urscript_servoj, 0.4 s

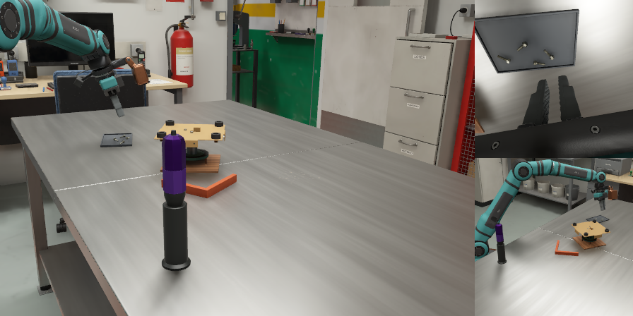R joints -55 28 75 -18 69 70, 633 694 88, 31 -5 -95, 17 99 0, 14. Base. Camera 198 -794 398, 49 82 -29, 86 -51 2
servoj([-0.9517, 0.4852, 1.3119, -0.3111, 1.2112, 1.2158])
rq_move(222)
set_base([0.000, 0.000, 0.0000])

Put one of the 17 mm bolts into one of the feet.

servoj([-0.9629, 0.4228, 1.4570, -0.4409, 0.9485, 1.0165])
set_base([0.000, 0.000, -0.0001])
